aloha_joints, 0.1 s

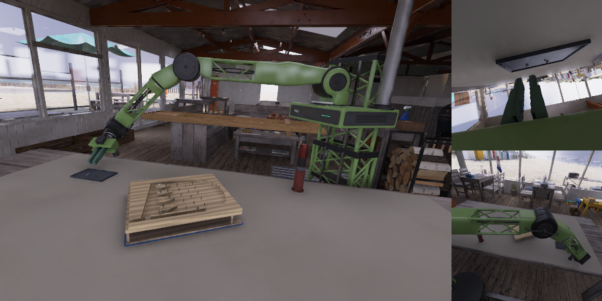R joints 18 84 52 71 63 51, 1142 -140 40, 37 76 -53, -90 44 0, 12. Torso joints 816. Base. Camera 907 905 379, -33 -91 -26, -94 33 5
[0.316, 1.458, 0.912, 1.242, 1.091, 0.894, 0.12, 0.816, 0.000, 0.000, 0.000]

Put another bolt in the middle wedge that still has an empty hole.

[0.312, 1.461, 0.909, 1.244, 1.089, 0.895, 0.12, 0.816, 0.000, 0.000, 0.000]
